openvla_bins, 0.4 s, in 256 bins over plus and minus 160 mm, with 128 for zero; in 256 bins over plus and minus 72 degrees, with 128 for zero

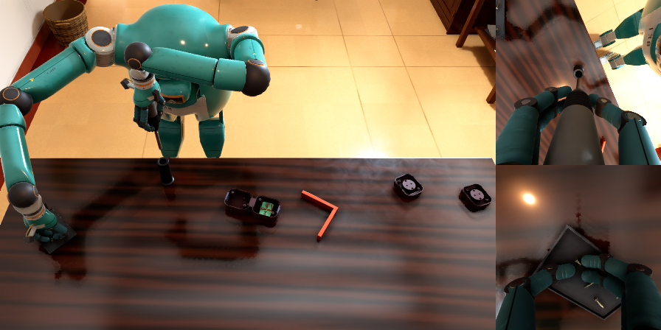R -616 231 1320, 0 64 77, -100 -4 3, 8, tips 0 -13 129, 12 12 131, -12 11 131. L -284 -130 1249, -2 63 77, 50 -66 56, 24, tips 0 22 145, 12 -18 145, -12 -20 146. Base. Camera 1935, 1 -64 -77

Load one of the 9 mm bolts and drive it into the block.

128 129 129 128 128 128 0 128 132 129 128 125 128 128 124 128 128 128 128 128 128 128 19 128 128 128 128 128 128 128 128 128 128 128 128
